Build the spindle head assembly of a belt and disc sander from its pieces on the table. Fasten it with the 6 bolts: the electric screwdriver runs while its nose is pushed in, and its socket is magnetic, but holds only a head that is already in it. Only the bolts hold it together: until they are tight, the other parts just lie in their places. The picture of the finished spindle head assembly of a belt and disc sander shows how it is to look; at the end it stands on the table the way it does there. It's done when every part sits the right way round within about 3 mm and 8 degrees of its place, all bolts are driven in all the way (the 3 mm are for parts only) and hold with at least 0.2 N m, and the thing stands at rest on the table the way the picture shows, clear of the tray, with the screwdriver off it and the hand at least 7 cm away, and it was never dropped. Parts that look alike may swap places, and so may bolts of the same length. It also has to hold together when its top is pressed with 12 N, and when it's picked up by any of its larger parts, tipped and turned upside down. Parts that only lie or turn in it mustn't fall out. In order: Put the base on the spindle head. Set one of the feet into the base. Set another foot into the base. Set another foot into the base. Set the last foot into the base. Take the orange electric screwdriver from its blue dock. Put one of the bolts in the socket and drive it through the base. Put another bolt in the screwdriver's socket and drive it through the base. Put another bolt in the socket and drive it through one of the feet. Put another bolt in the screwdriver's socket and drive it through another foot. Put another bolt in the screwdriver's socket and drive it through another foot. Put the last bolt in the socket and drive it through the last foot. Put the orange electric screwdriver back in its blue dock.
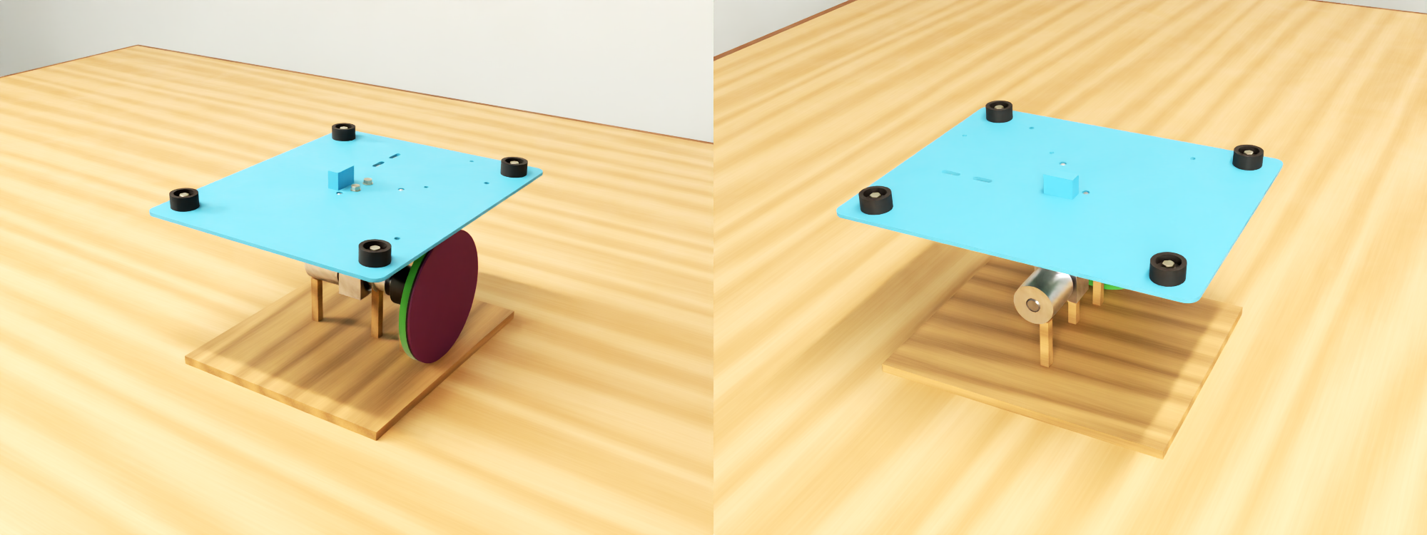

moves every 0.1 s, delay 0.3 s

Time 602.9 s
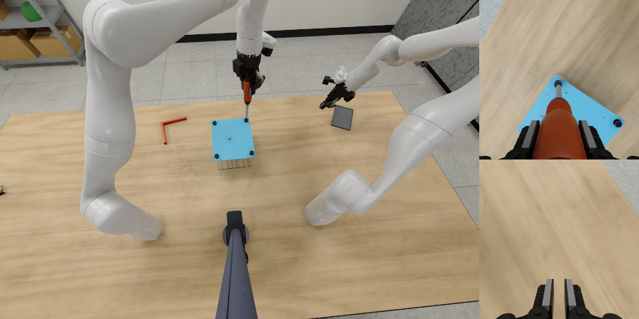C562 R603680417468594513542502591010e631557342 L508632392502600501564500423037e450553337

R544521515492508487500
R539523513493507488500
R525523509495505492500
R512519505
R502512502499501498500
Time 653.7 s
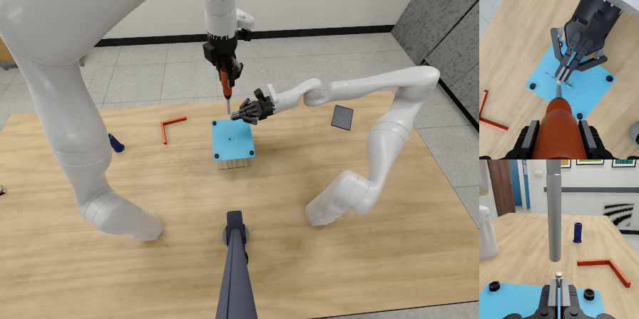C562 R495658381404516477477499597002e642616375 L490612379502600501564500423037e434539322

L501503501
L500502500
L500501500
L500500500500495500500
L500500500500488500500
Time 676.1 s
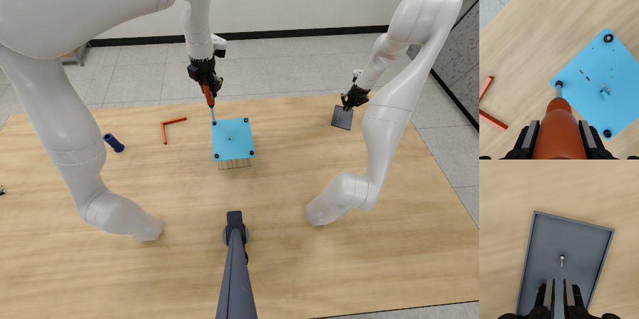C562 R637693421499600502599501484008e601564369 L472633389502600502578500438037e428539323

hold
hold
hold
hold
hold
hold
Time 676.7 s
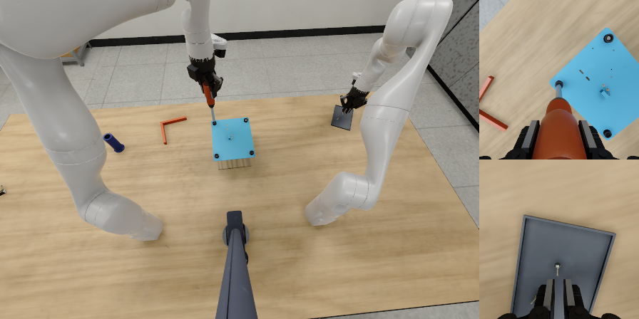C562 R637696422499600502598502482008e602567372 L472633389502600502578500438037e428539323

hold
hold
hold
hold
hold
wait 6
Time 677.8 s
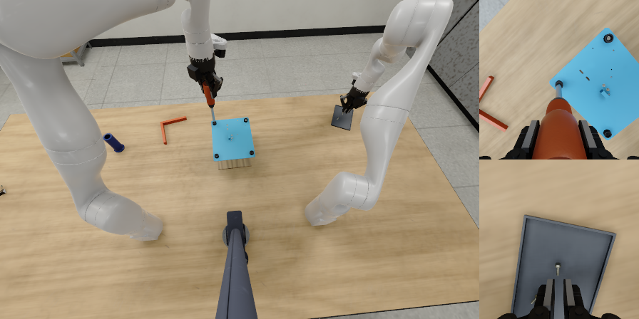C562 R637696422499600502598502483008e602567372 L472633389502600502578500438037e428539323

hold
hold
hold
hold
hold
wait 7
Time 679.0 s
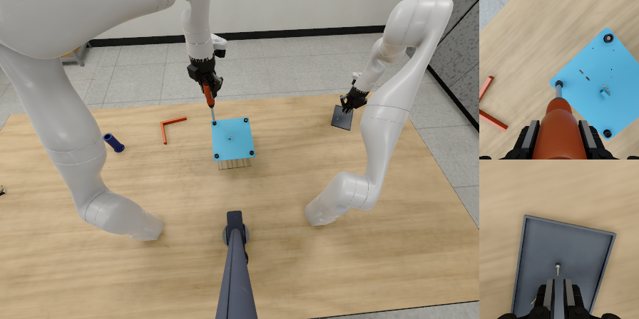C562 R637696422499600502598502483008e602567372 L472633389502600502578500438037e428539323

hold
hold
hold
hold
hold
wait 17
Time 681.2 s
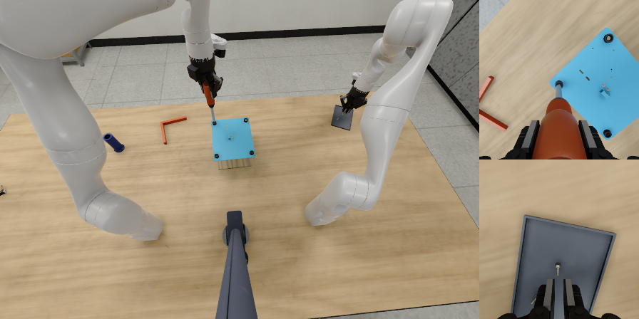C562 R637696422499600502598502483008e602567372 L472633389502600502578500438037e428539323

hold
hold
hold
hold
hold
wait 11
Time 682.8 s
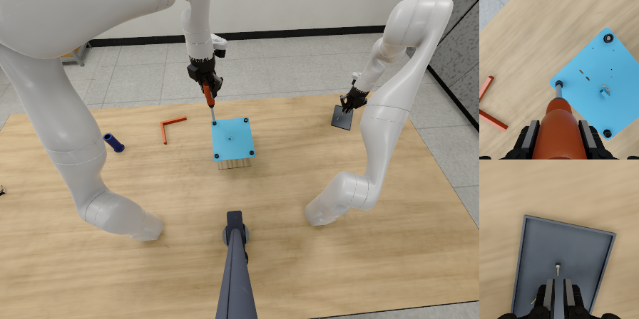C562 R637696422499600502598502483008e602567372 L472633389502600502578500438037e428539323

hold
hold
hold
hold
hold
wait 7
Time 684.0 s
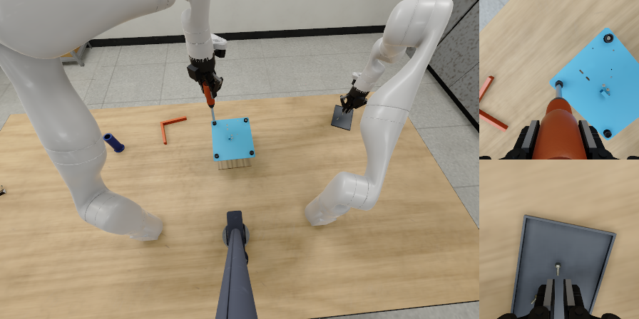C562 R637696422499600502598502483008e602567372 L472633389502600502578500438037e428539323

hold
hold
hold
hold
hold
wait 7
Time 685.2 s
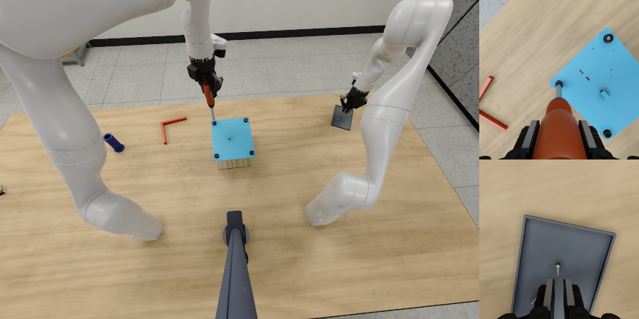C562 R637696422499600502598502483008e602567372 L472633389502600502578500438037e428539323

hold
hold
hold
hold
hold
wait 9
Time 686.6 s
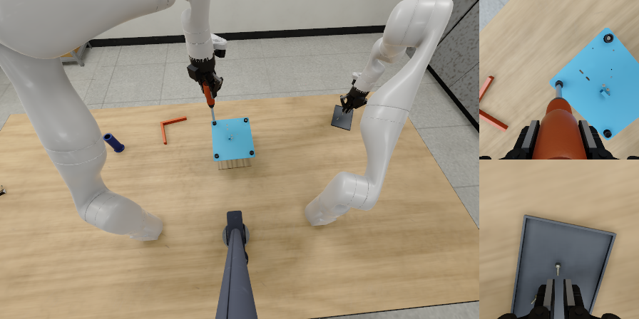C562 R637696422499600502598502483008e602567372 L472633389502600502578500438037e428539323

hold
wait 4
R500505500
R499512500
R499515499
R500510500
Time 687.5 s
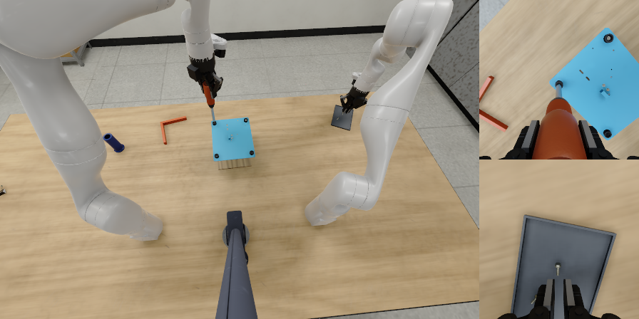C562 R637696422499600502598502483008e602567372 L472633389502600502578500438037e428539323

R500505500
R500504500
R500503500
R500501500500500500492
R500500500
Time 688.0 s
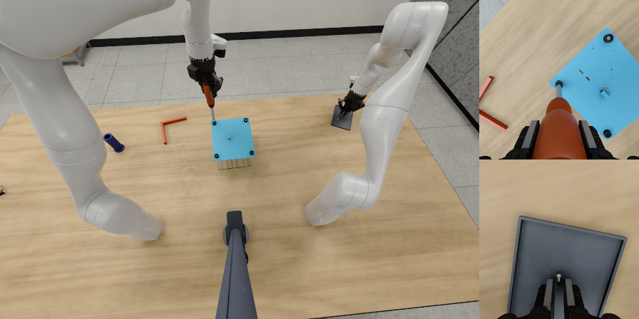C562 R637701421498600501598502482008e603570374 L472633389502600502578500438037e428539323

hold
hold
hold
hold
hold
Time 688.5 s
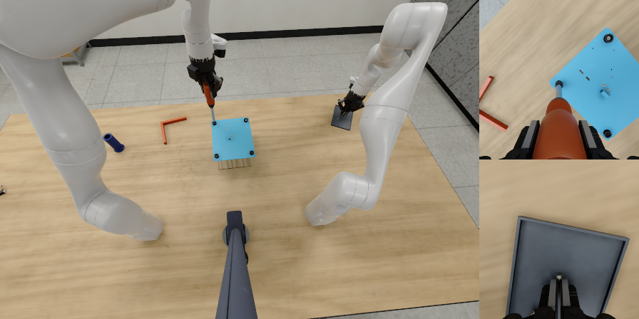C562 R637702422498600501598502483002e603570374 L472633389502600502578500438037e428539323

hold
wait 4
Re508498496
hold
hold
hold
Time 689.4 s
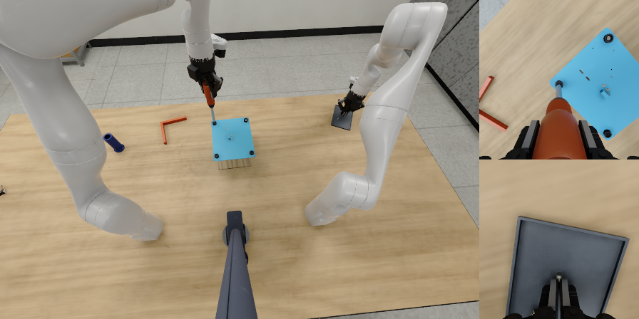C562 R637702422498600501598502483002e603570374 L472633389502600502578500438037e428539323

hold
hold
hold
hold
hold
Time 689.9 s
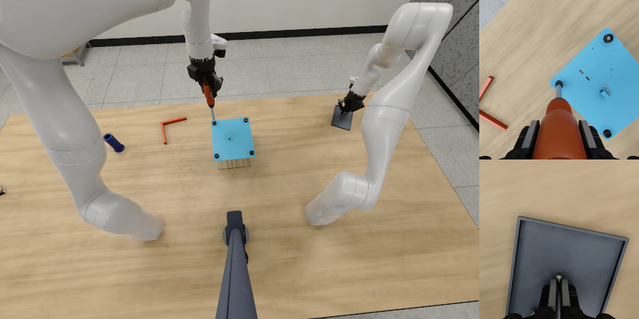C562 R637702422498600501598502483002e605570373 L472633389502600502578500438037e428539323

hold
hold
hold
hold
hold
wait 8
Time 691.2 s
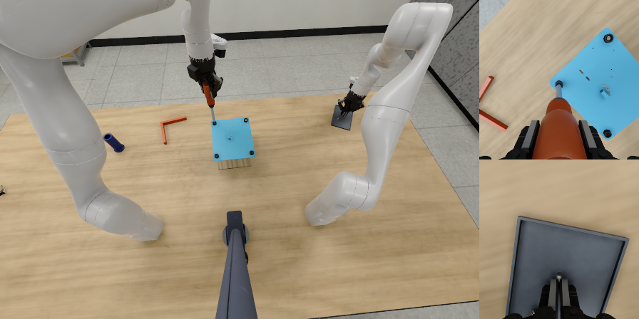C562 R637702422498600501598502483002e605570373 L472633389502600502578500438037e428539323

hold
hold
hold
hold
hold
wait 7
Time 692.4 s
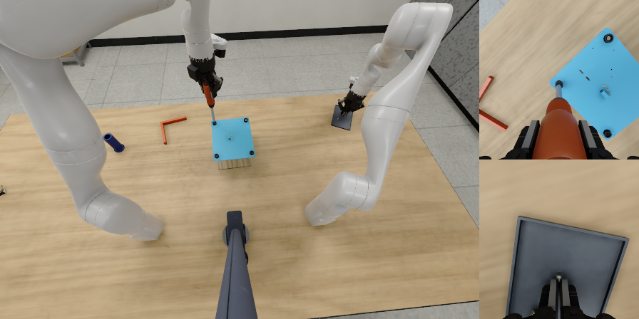C562 R637702422498600501598502483002e605570373 L472633389502600502578500438037e428539323

hold
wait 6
L500502500
L500505499
L500506499
L500504500
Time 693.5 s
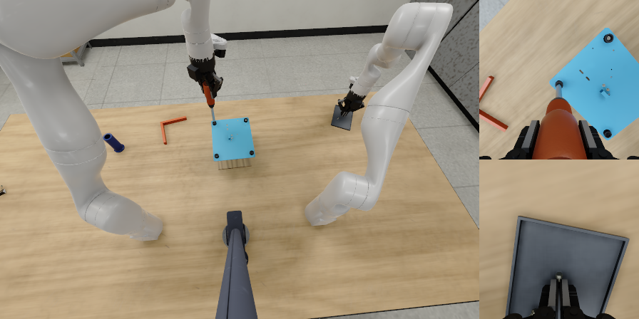C562 R637702422498600501598502483002e605570373 L472633389502600502578500438037e428539323

L500502500
L500502500
hold
hold
hold
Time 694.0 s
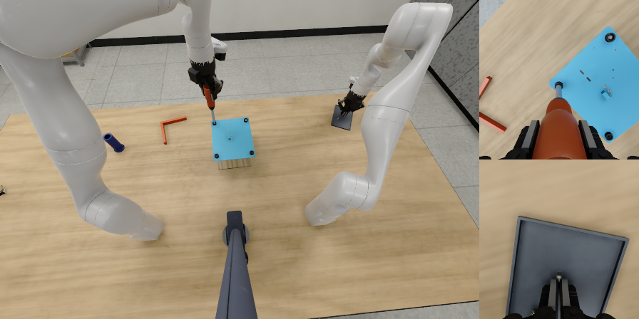C562 R637702422498600501598502483002e605570373 L472636389502600502578500438037e428539324

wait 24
L500500501
L500502501
L500503500
L499502500
hold
hold
L500500500
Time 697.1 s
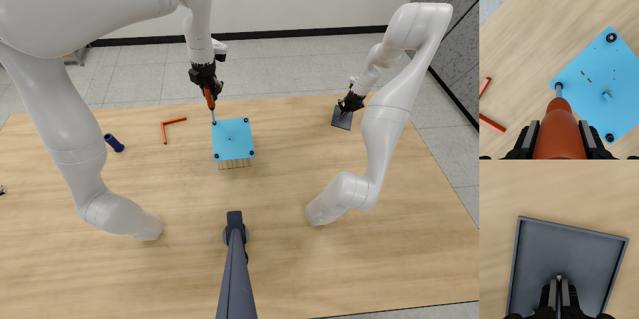C562 R637702422498600501598502483002e605570373 L472637389502600502578500438037e428539324

hold
hold
hold
hold
hold
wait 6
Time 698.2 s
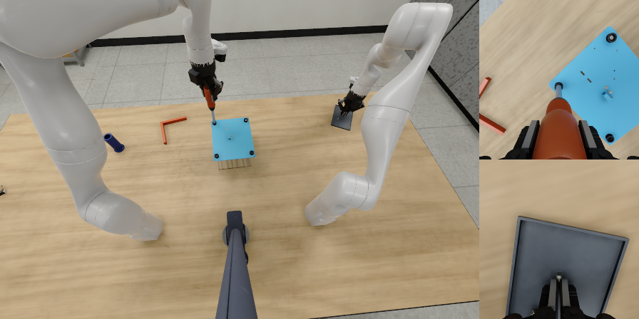C562 R637702422498600501598502483002e605570373 L472637389502600502578500438037e428539324

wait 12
L500502500
L500504500
L500505500
L500506500
hold
L500506500
L500506500
hold
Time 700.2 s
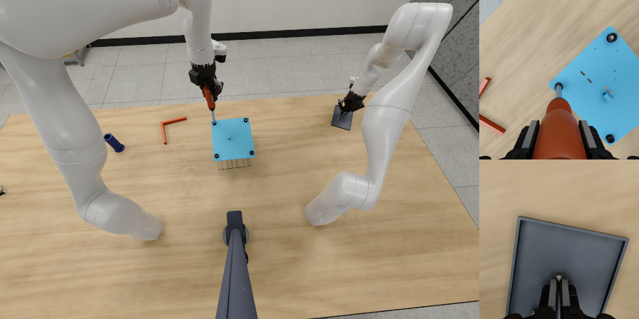C562 R637702422498600501598502483002e605570373 L472638389502600502578500438037e428539324

L500506500
hold
L499507500
hold
hold
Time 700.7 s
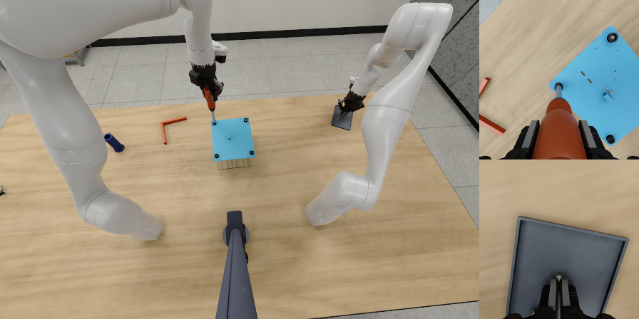C562 R637702422498600501598502483002e605570373 L472638389502600502578500438037e428539325

hold
L500507500
hold
hold
hold
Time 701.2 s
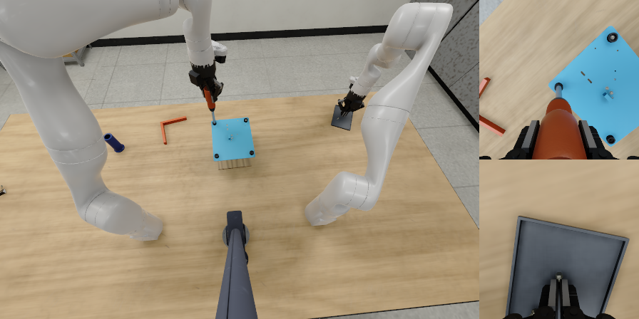C562 R637702422498600501598502483002e605570373 L472638389502600502578500438037e428539325

hold
hold
hold
hold
hold
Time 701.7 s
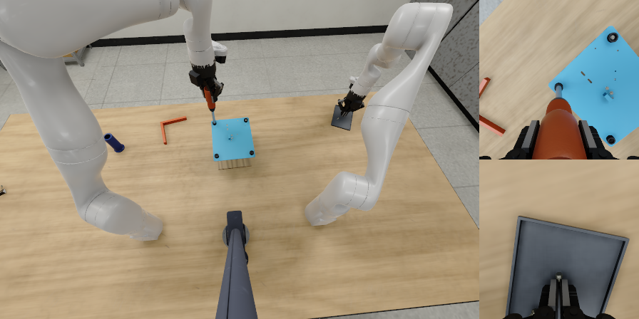C562 R637702422498600501598502483002e605570373 L472638389502600502578500438037e428539325

hold
hold
hold
L500506500
hold
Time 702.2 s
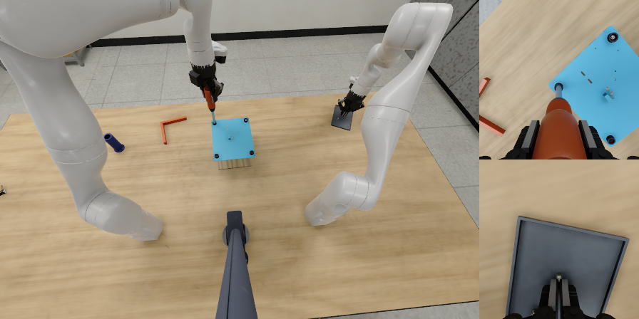C562 R637702422498600501598502483002e605570373 L472638389502600502578500438037e428539325

L500507500
hold
hold
hold
hold
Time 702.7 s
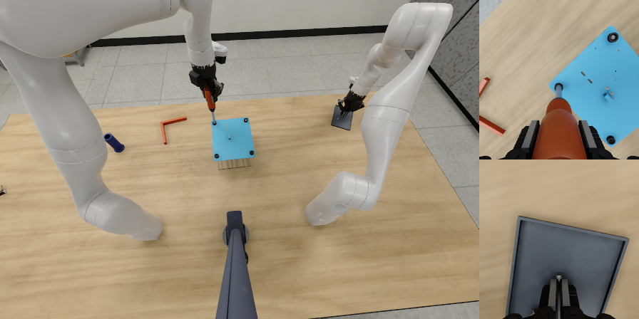C562 R637702422498600501598502483002e605570373 L472639389502600502578500438037e428539325

hold
hold
hold
L500507500
hold
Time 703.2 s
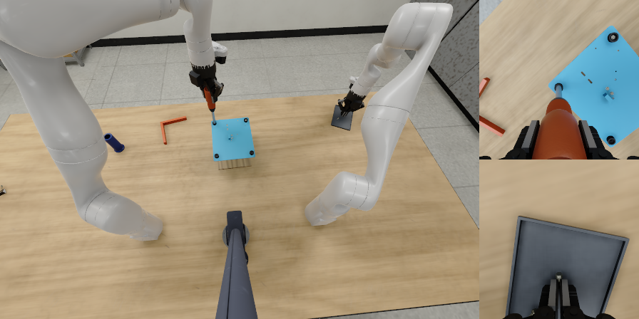C562 R637702422498600501598502483002e605570373 L472639389502600502578500438037e428539325

hold
hold
hold
hold
hold
